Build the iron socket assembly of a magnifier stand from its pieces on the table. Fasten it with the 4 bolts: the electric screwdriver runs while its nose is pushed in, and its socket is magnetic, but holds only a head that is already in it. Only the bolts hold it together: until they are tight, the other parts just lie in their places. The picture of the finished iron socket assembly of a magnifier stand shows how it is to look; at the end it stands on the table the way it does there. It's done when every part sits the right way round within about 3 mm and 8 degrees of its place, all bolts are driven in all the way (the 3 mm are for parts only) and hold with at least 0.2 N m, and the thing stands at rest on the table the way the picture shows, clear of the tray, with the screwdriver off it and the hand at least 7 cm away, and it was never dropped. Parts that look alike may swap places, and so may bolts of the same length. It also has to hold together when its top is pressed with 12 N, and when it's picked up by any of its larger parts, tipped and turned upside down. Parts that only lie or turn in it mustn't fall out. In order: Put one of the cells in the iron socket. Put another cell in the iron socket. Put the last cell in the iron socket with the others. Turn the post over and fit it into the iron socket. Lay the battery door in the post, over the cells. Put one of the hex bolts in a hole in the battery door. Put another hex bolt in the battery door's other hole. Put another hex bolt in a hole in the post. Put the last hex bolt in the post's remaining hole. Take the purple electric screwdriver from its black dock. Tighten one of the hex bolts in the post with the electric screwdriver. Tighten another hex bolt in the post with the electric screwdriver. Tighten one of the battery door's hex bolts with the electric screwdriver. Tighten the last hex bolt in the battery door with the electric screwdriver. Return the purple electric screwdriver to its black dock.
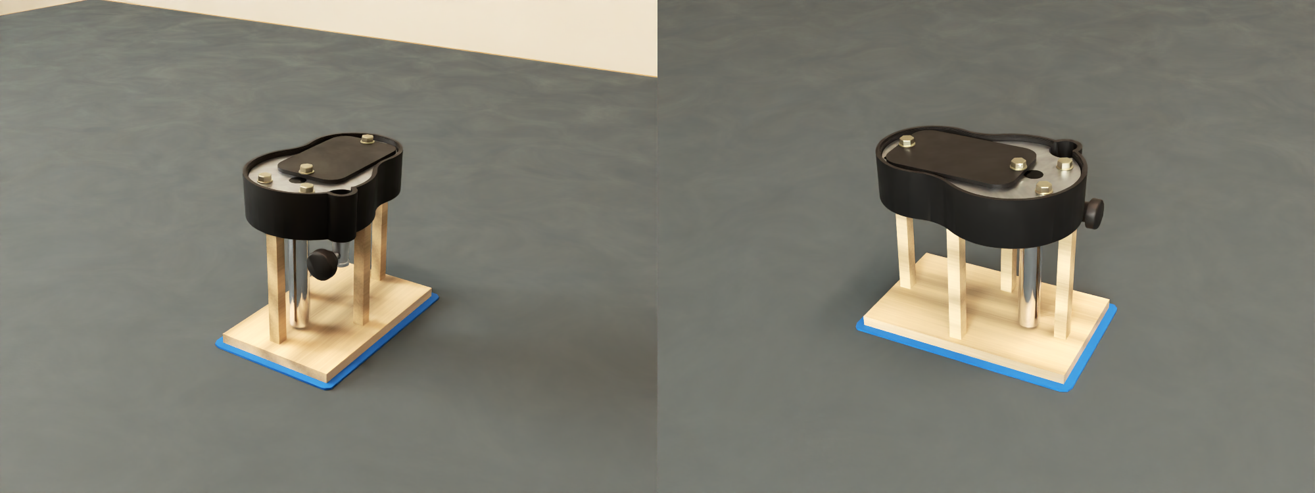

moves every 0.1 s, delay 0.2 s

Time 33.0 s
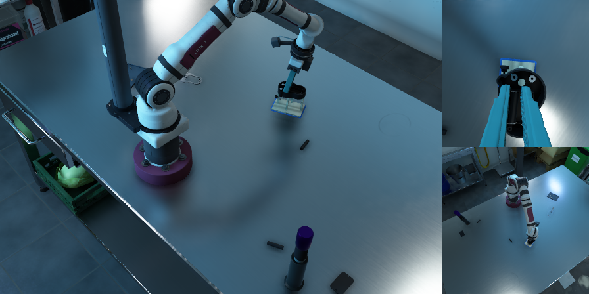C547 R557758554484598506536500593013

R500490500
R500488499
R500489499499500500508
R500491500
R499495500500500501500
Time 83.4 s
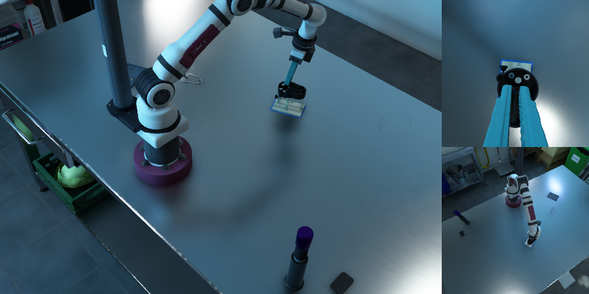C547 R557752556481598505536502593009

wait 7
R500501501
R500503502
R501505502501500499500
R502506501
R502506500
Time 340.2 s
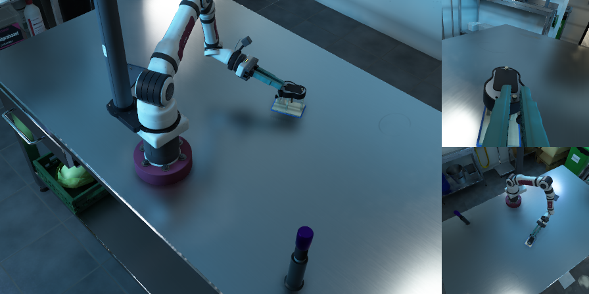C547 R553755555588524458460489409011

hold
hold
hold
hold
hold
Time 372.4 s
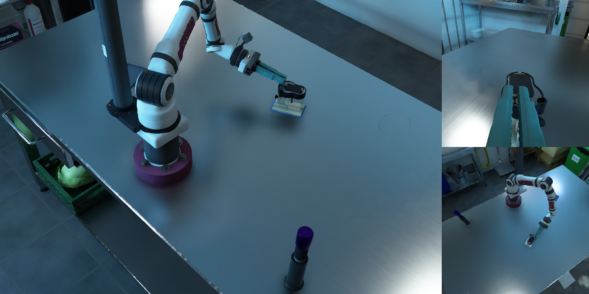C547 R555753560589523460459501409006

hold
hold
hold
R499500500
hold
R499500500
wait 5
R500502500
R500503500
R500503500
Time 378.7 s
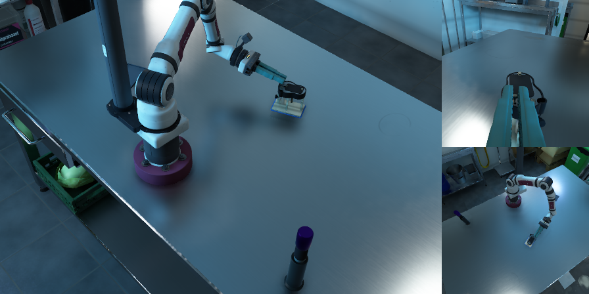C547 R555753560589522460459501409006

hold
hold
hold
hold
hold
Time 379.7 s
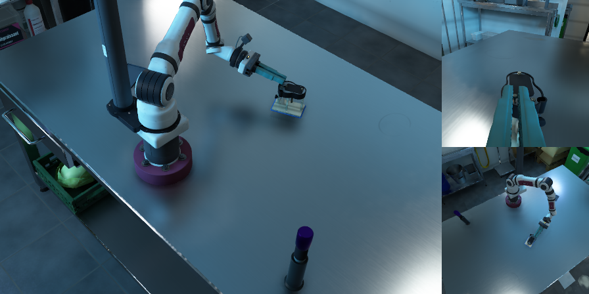C547 R555754560589521460459501409006

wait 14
R499500500
hold
hold
hold
hold
hold
hold
hold
R500500499
hold
hold
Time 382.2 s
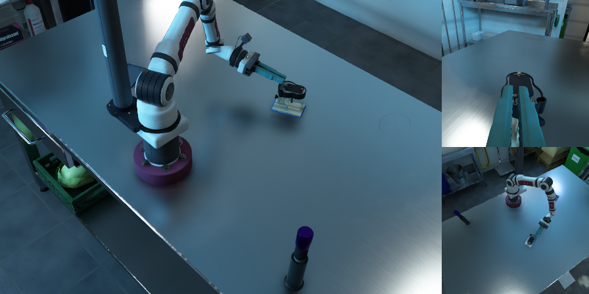C547 R555753560589521460459501409006

hold
hold
hold
hold
R500500501
hold
R500500501
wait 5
R500502500
R500504500
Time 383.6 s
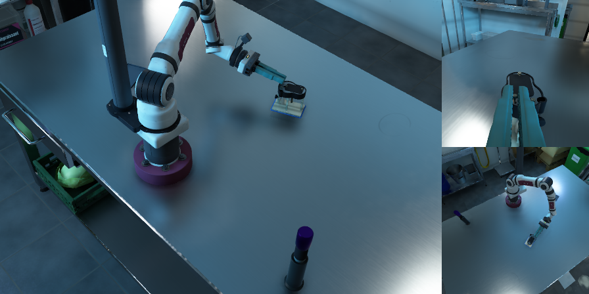C547 R555753560589521460459501409006

hold
hold
hold
hold
hold
R500502500
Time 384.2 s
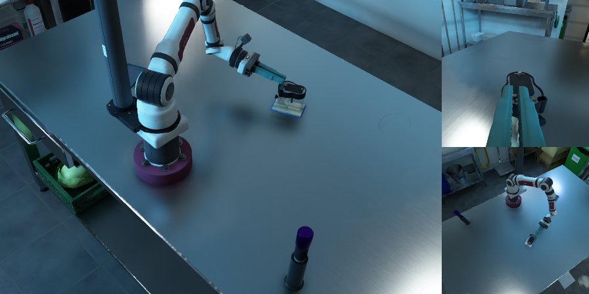C547 R555754560589520460459501409006

R500500500500500500500
R500499500
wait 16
R500499499
hold
hold
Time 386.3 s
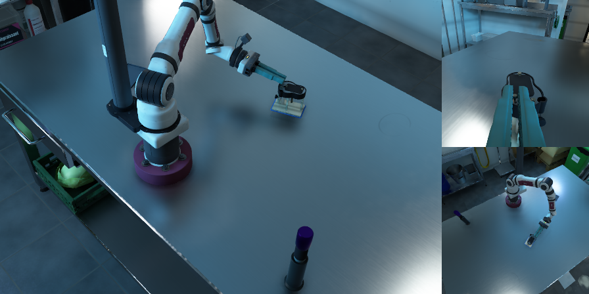C547 R555754560589520460459501409006

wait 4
R500502500
R500503500
R500503500
hold
hold
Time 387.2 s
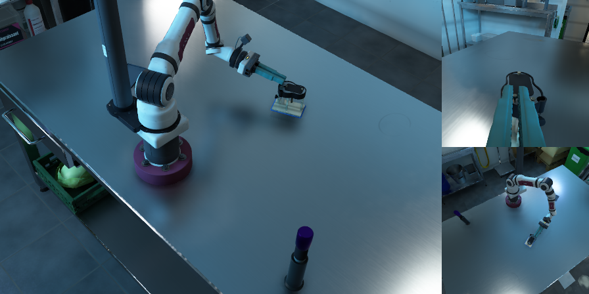C547 R555754560589520460458501409006

hold
hold
R500500500500500500514
R500500500500500500505
hold
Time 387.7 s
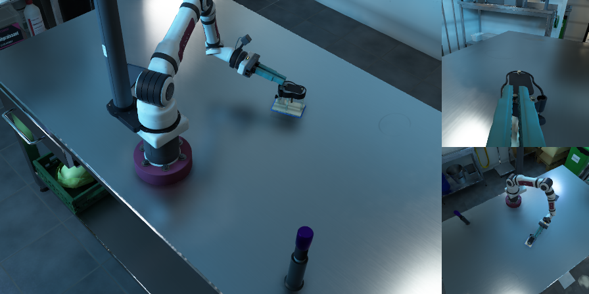C547 R555754560589520460459501409006

hold
hold
hold
hold
hold
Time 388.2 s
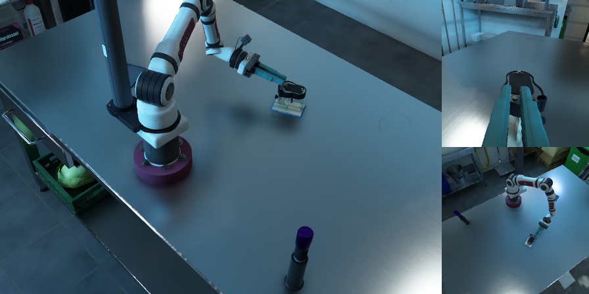C547 R555754560589520460459501409011

hold
hold
hold
hold
hold
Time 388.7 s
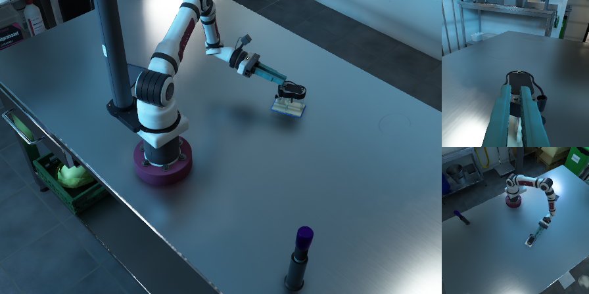C547 R555754560589520460459501409011

hold
hold
hold
hold
hold
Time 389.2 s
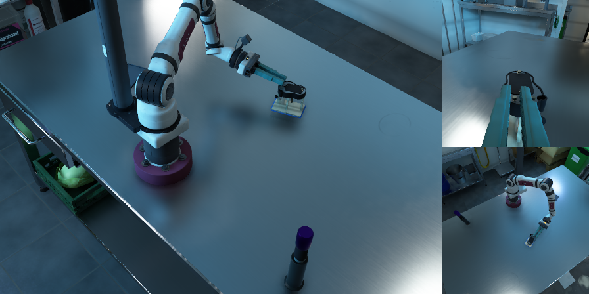C547 R555754560589520460459501409011

hold
hold
hold
hold
hold
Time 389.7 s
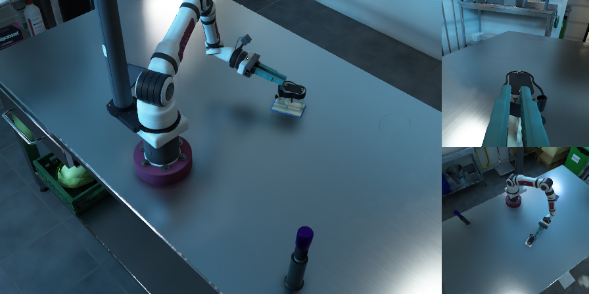C547 R555754560589520460459501409011

hold
hold
hold
hold
hold
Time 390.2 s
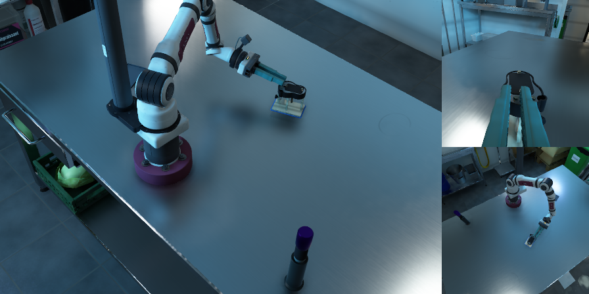C547 R555754560589520460459501409011

hold
hold
hold
hold
hold
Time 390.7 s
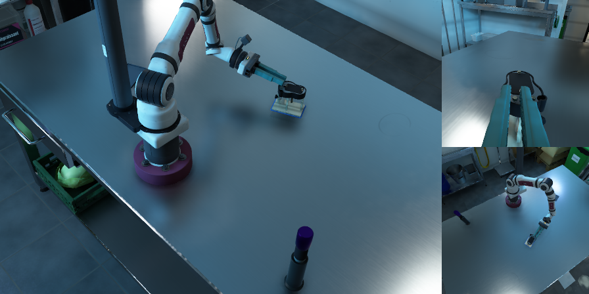C547 R555754560589520460459501409011

hold
hold
hold
hold
hold
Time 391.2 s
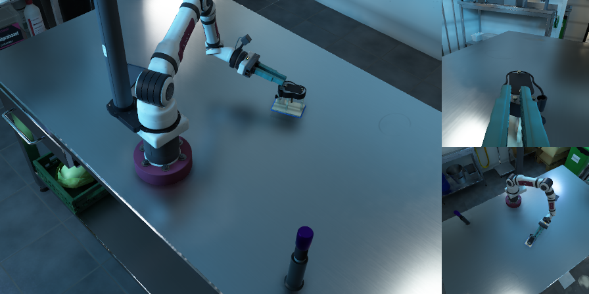C547 R555754560589520460459501409011

hold
hold
hold
hold
hold
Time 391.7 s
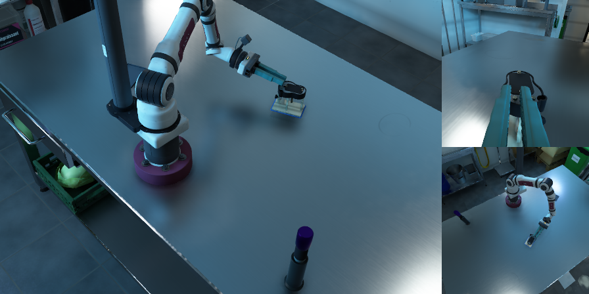C547 R555754560589520460459501409011

hold
hold
hold
hold
hold
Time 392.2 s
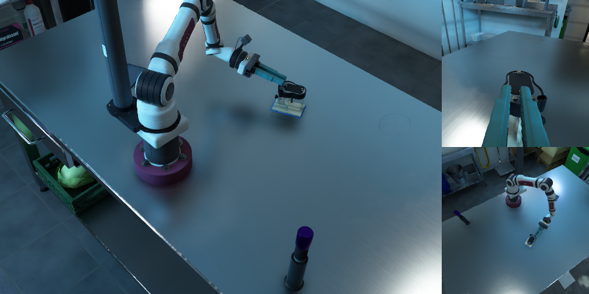C547 R555754560589520460459501409011

hold
hold
hold
hold
hold
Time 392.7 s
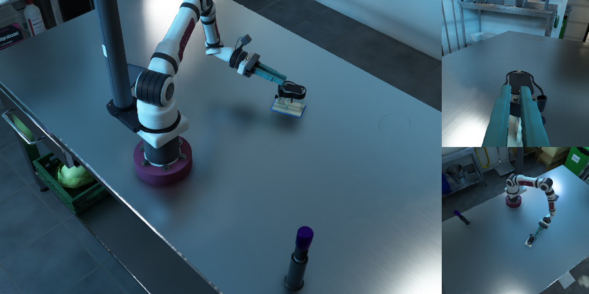C547 R555754560589520460459501409011

hold
hold
hold
hold
hold
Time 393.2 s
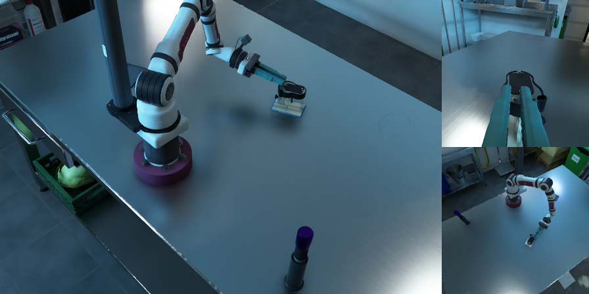C547 R555754560589520460459501409011

R500499500500500500540
R500491495501501501540
R501481488504502502540
R501482474508506505537
R501489459512510508500
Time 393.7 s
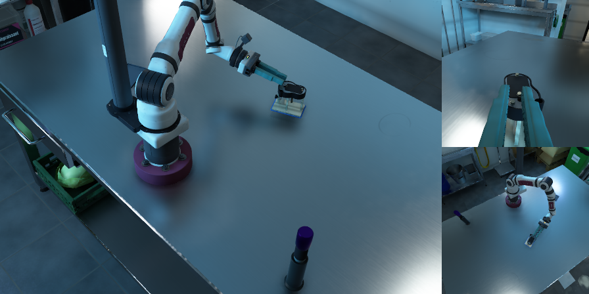C547 R555753559589521459458502409015

R502494449514512509500
R503496445514513509500
R503497445513515509500
R503497446512516508500
R503496448511517508500
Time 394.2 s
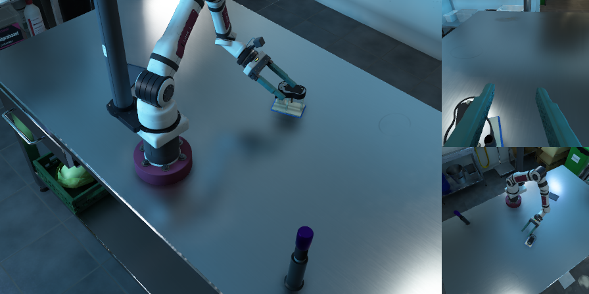C547 R556747535576544452441514420052

R501495449510517508500
R500495449509518507500
R501495449508518507500
R502496448506519507500
R502497448505519507500
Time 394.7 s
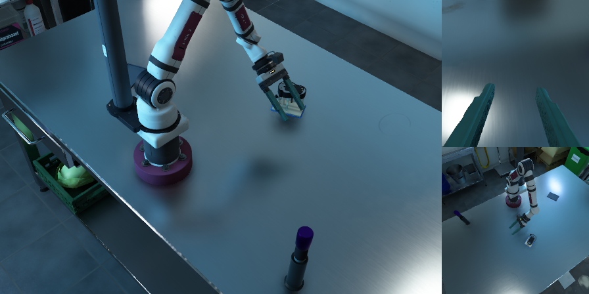C547 R558745508552564443418518445052

R501497448504520506500
R500495449503520505500
R500494449501520505500
R500493448500520506500
R501492448499520506500
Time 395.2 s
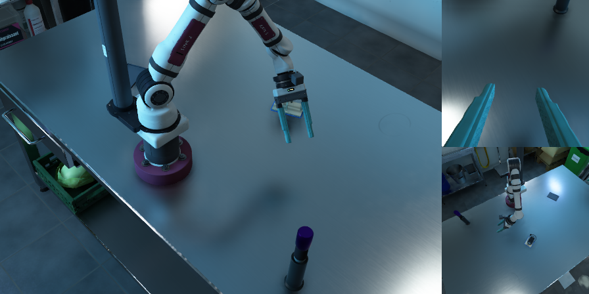C547 R559743481523574436403511478052

R503492448498520505500
R501494447496520505500
R499495447494520505500
R499494448493519505500
R501494448492519505500
